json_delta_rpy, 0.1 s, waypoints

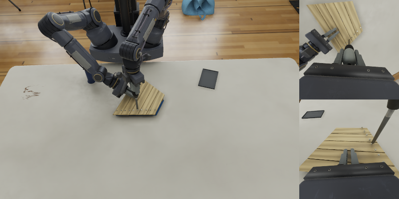R 473 68 48, 21 79 -57, 97 -25 0, 10. L 561 79 202, 0 0 -100, 82 58 0, 33. Base. Camera 1290 173 1011, -63 -2 -77, 1 100 -4

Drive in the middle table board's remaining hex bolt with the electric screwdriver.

{"right": {"position": {"x": 0.4, "y": 0.3, "z": -0.1}, "rotation": {"roll": -0.2, "pitch": -0.1, "yaw": 0.0}}, "left": {"position": {"x": -0.2, "y": -0.2, "z": 0.5}, "rotation": {"roll": -0.1, "pitch": -0.1, "yaw": 0.2}, "grip": 0.21}, "base": {"forward": -0.4, "left": 0.3, "turn_left": 0.0}}
